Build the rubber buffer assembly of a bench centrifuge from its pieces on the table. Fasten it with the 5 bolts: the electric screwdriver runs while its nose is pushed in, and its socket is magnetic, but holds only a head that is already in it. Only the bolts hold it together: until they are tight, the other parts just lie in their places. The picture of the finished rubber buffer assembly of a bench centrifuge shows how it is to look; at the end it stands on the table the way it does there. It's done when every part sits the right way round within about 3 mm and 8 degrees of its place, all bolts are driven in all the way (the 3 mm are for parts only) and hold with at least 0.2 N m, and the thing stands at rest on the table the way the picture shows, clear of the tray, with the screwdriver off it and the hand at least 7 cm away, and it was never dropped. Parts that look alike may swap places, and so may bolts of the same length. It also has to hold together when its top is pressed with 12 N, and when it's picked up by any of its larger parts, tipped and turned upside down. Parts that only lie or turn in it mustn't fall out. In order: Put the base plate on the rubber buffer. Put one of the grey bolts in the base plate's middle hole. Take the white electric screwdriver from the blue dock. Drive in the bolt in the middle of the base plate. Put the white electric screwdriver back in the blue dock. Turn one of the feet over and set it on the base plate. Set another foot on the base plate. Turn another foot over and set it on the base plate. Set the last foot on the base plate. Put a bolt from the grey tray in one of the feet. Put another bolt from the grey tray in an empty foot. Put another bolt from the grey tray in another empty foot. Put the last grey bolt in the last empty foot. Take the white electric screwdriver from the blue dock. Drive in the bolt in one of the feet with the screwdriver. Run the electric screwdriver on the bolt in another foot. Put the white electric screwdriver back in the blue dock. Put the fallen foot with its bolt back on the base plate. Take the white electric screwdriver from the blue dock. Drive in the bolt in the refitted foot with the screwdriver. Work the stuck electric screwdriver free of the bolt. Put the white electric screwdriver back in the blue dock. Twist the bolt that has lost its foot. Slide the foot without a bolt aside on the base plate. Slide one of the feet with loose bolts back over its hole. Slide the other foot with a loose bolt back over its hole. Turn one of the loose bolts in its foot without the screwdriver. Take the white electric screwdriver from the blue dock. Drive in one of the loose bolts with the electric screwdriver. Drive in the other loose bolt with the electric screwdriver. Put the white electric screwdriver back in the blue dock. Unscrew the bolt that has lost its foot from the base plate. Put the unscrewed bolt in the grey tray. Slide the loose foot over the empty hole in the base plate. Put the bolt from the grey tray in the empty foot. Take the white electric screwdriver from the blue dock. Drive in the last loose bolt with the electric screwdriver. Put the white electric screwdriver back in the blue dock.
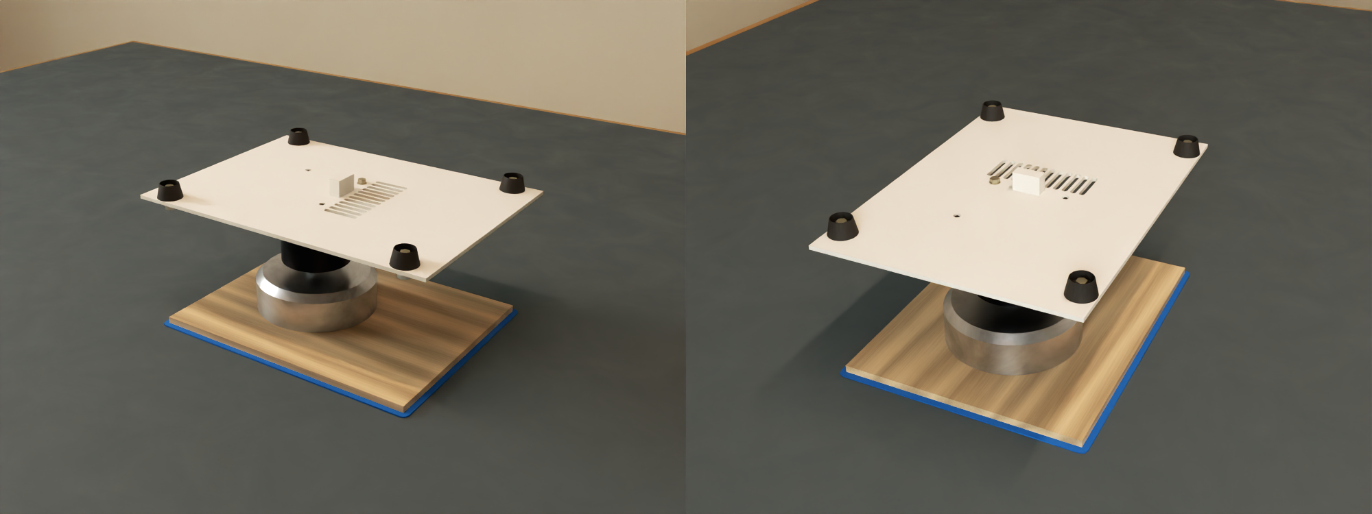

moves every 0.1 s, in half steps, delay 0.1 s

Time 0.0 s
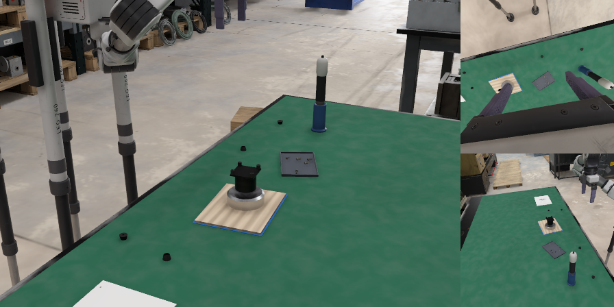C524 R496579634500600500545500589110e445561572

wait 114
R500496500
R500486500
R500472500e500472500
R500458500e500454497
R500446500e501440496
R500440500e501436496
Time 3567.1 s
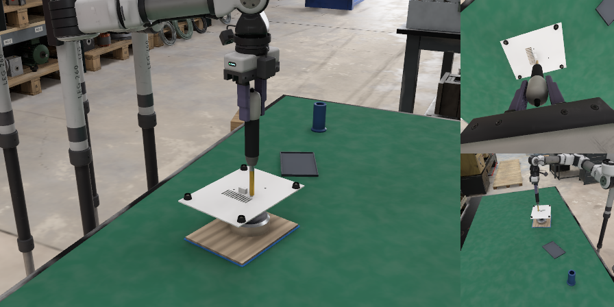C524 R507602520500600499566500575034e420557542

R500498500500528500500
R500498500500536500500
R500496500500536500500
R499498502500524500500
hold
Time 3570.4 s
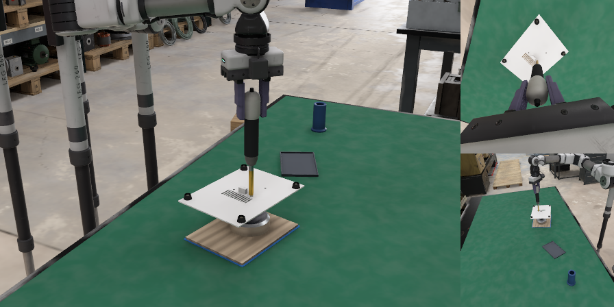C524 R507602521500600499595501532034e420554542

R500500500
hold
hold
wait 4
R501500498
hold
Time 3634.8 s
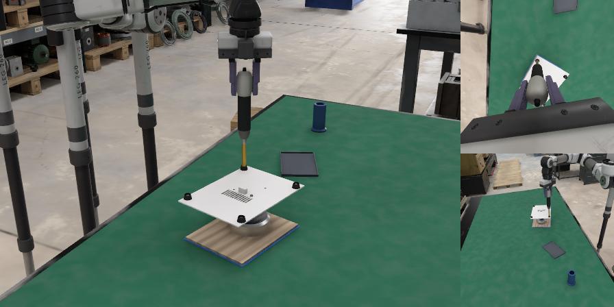C524 R504601554499600499600501505034e415552544

hold
hold
R500500500
hold
hold
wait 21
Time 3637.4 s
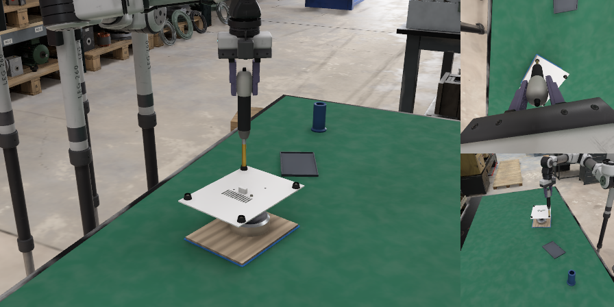C524 R504601554499600499600501505034e415552544

hold
hold
hold
hold
hold
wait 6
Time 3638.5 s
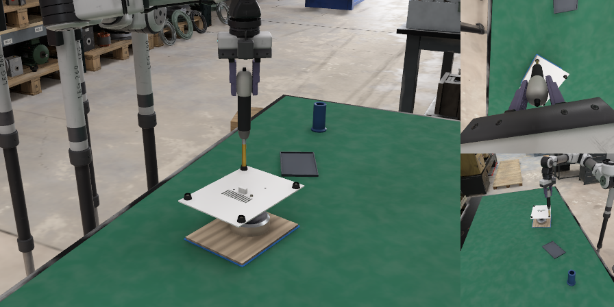C524 R504601554499600499600501505034e415552544

hold
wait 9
R500500500500494500500
R500500500500488500500
R500500500501484498500
R500500500501482498500
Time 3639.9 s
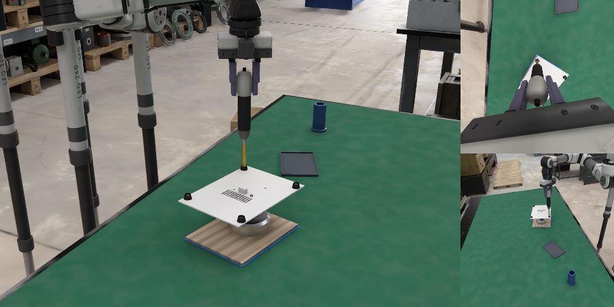C524 R504601554499600499599501511034e415552544

R500500500500482500500
R500500500500482500500
R500498500500482500500
R500498500501482498500
R500498500500482500500
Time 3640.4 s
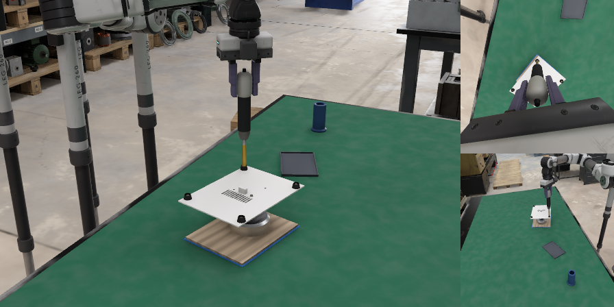C524 R504601553499600499597501526034e415554543

R500498500500482500500
R500498500500482500500
R500498500501482498500
R500498500501480498500
R500498500500480500500
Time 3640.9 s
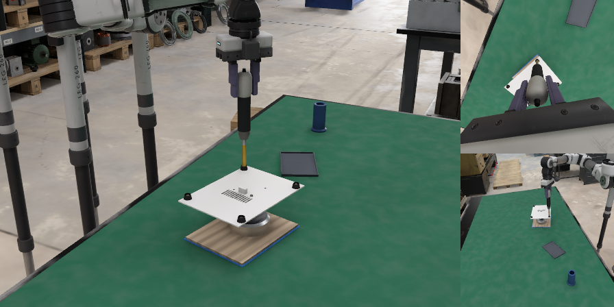C524 R504601553500600499591501541034e415555543

R499496502500482500500
R499496502500482500500
R499496502501482498500
R500496500500482500500
R500496500500482500500
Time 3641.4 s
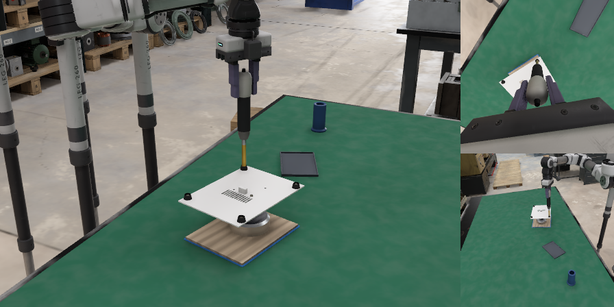C524 R504601553500600499584500555034e415556543

R498496499500482500500
R498496499501482498500
R498496499500482500500
R500496500500486500500
hold
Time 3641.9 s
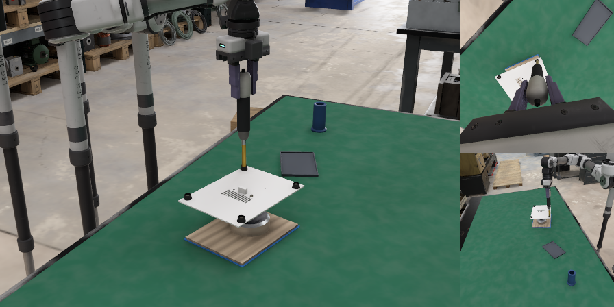C524 R504601553500600500574500567034e415558543

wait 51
R500498500
hold
R502500501
hold
hold
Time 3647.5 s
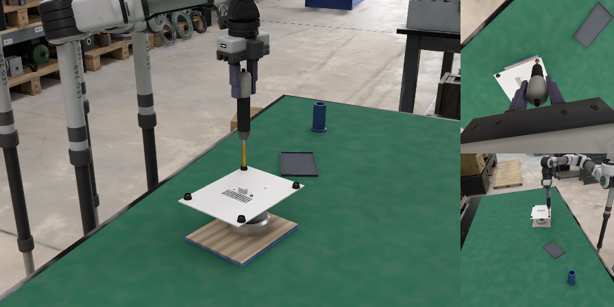C524 R504601553500600499573500568034e415558543

R500500500
hold
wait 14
R500502500
R500504500
hold
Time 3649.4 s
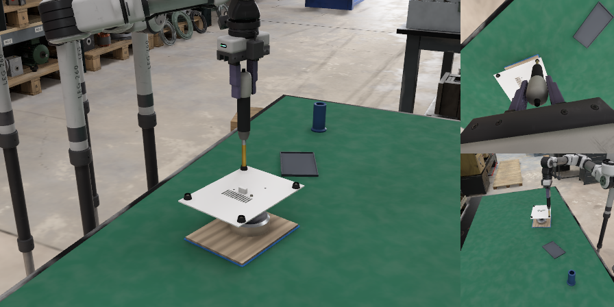C524 R504601553500600499573500568034e415558543

R500506500
R500506500
R499508502
R500508500
hold
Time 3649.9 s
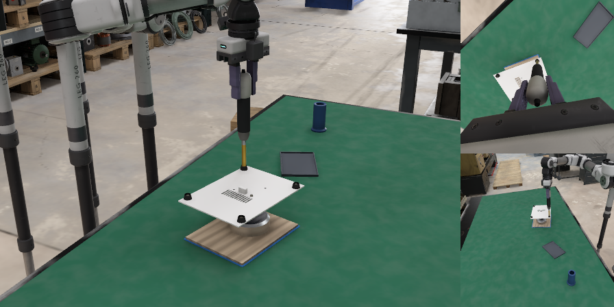C524 R504602554500600499572500569034e415558543

hold
R500506500500500500500
hold
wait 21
R500502500
R500498500
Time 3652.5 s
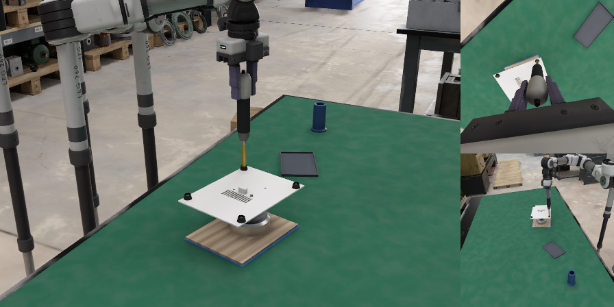C524 R504602553500600499573500568034e415558543

R498496499
R498496499
hold
R500496500
R500494500
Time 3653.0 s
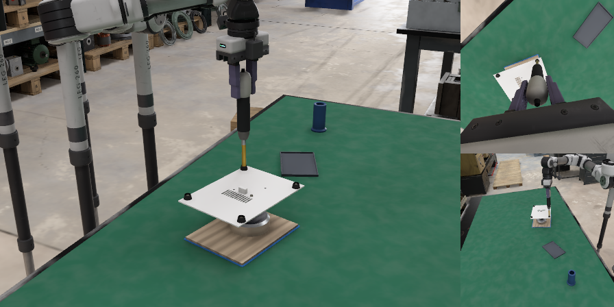C524 R503601553501600500573500568034e414558543

R502490501
hold
R500490503
R499492502
R499492502
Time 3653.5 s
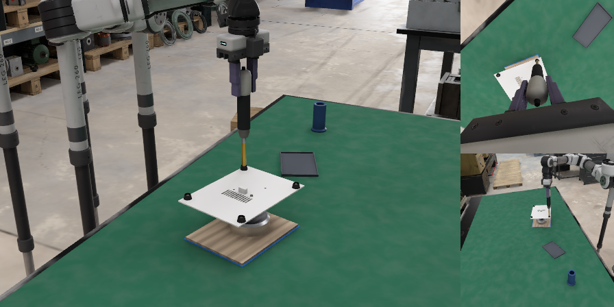C524 R504600554500600499573500568034e415557543

R500492500e499486502
R500492500e496476505
R500488500e497468508
R500490500
R500490500e499482504
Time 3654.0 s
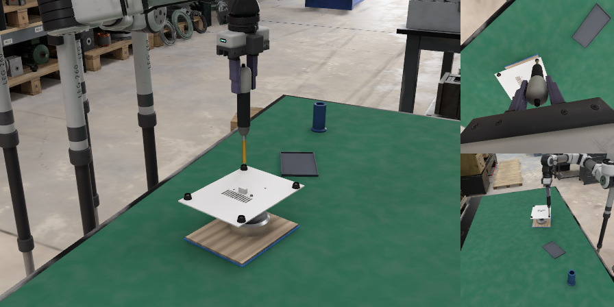C524 R504598554500600499573500568034e414552544

hold
hold
hold
hold
hold
R500498500
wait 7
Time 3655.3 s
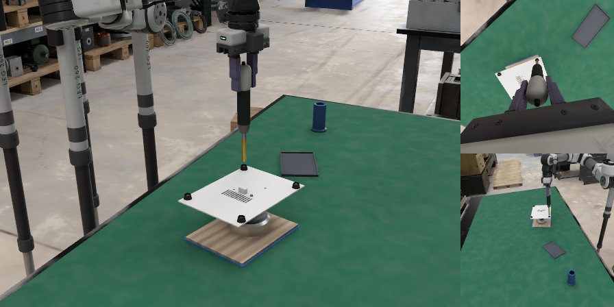C524 R504598554500600499573500568034e414551544

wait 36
R500496500
R500492500
R500488500
R502484504
R508482513
R514480528
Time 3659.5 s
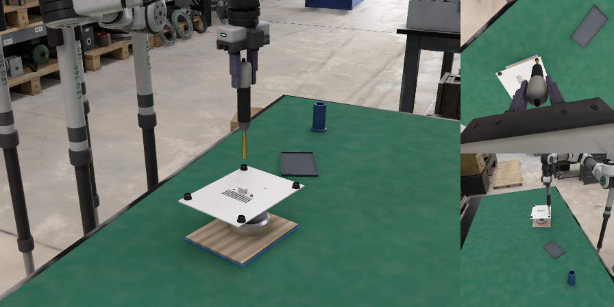C524 R504595555500600500573500568034e415550544

R519478547
R525480564
R534486581
R541490591
R549494597
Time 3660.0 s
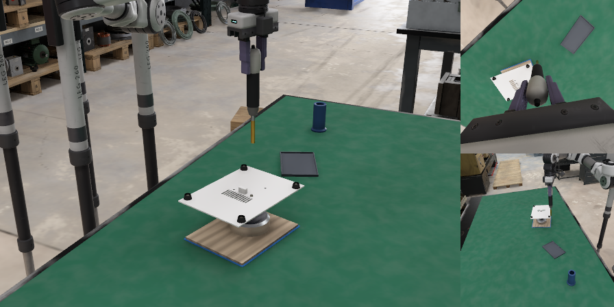C524 R511591571500600499573501568034e426544543

R552496600
R553496605e595466507
R552494607
R552492604
R554494601e615504517
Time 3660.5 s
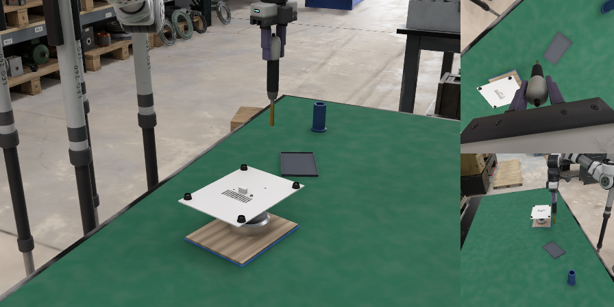C524 R524591597500600499573501568034e450537546

R556498602
R554504604
R553502603e609494542
R550500603e615520544
R552504604
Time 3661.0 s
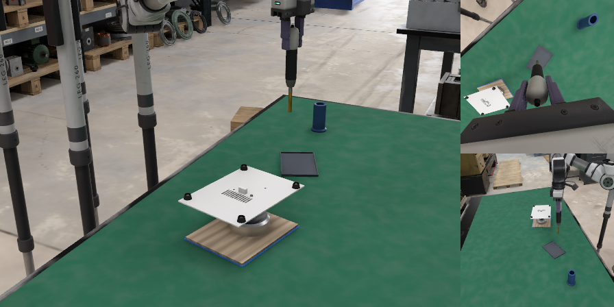C524 R537591623500600499573501568034e479538554

R552508607
R550506610
R548506612
R551508609
R554512608
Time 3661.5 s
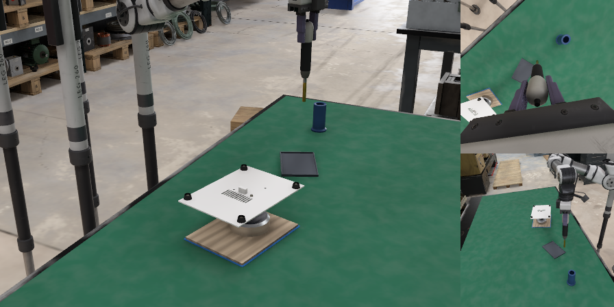C524 R550594650500600499573501568034e503538573

R552514604
R548516596
R541514581
R535512567
R524510548
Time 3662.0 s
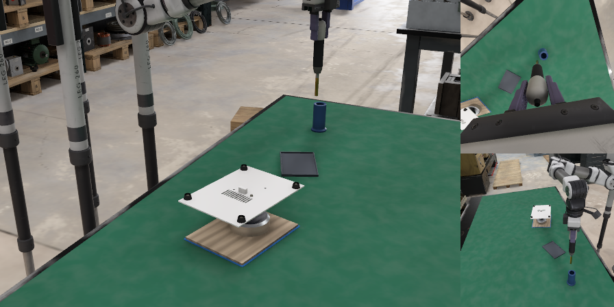C524 R561598673500600499573501568034e517541594

R514510531
hold
R502500504
hold
hold
hold
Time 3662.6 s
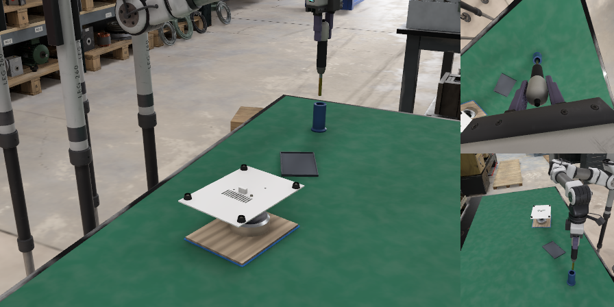C524 R563599677500600499573500568034e519542598

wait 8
R501506498
R503518500
R504542498
R504566501
R506582499
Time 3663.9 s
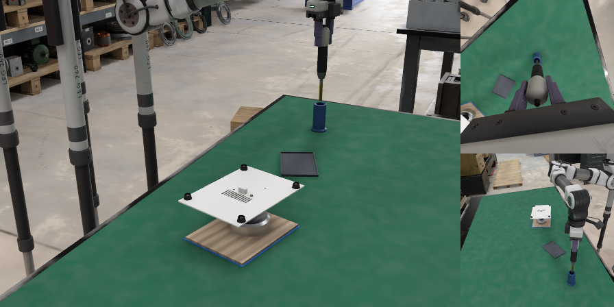C524 R564607677500600499573500568034e520546597

R507584498
R506572495
R501558496
R498538499
R497520500500500500525
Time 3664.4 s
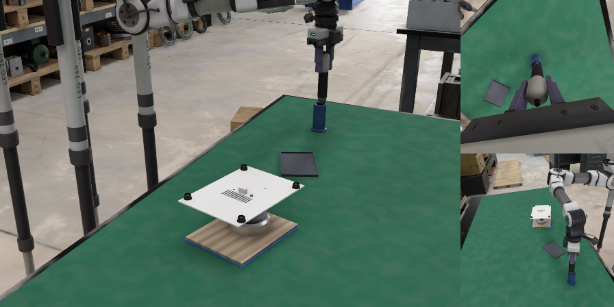C524 R565623676500600499573500568034e522554597

R499520502
R500520500500500503500
hold
hold
hold
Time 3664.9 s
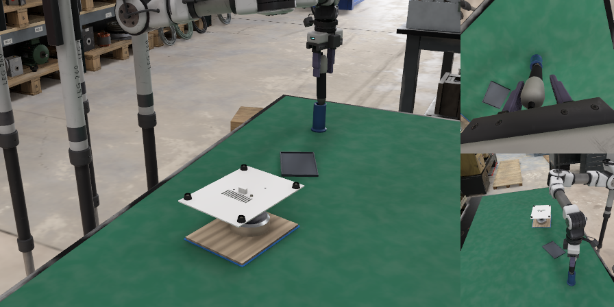C524 R565626676499600499573501568059e522555597

hold
hold
R500500500
hold
hold
hold
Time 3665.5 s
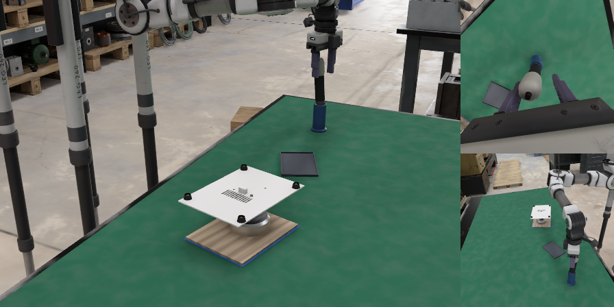C524 R564626676500600500573501568059e522555597

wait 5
R500498500
R500486500
R498468499
R497440500
R496416502
R499402502
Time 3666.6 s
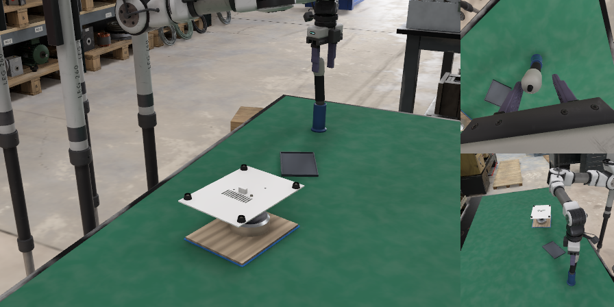C524 R564617676500600500573500568059e521550597

R502404501
R502424501
R499448502
R497476500
hold
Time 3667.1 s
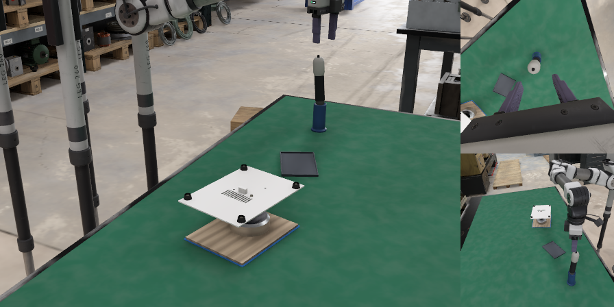C524 R564599677500600500573500569059e519542598

hold
hold
R500500500
hold
hold
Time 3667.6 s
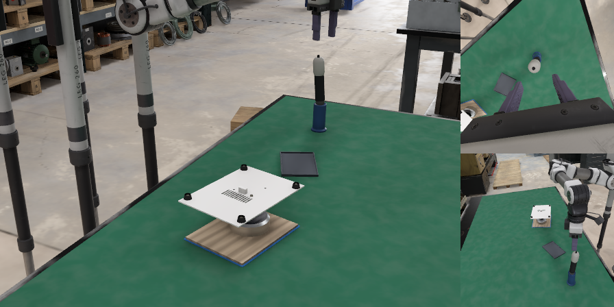C524 R564598676500600499573501568059e519542598

hold
hold
hold
hold
hold
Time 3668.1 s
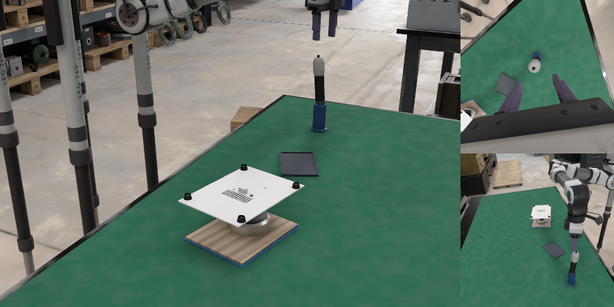C524 R564598676500600500573501568059e519542598

done
